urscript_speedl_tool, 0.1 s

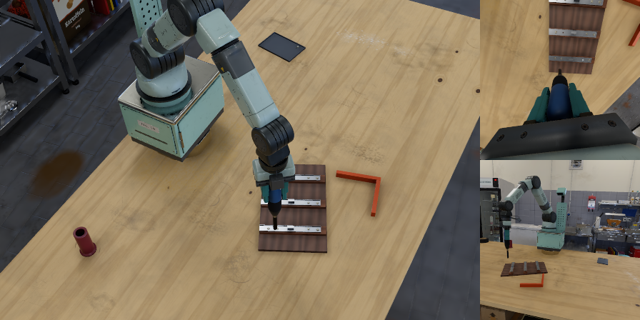R 10 1234 912, 0 100 0, 99 0 17, 36. Camera 1465, -5 77 64, 100 6 0

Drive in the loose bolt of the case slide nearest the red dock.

speedl(in_tool([0.008, 0.190, 0.050, 0.00, 0.00, 0.00]), a=5)
rq_move(254)
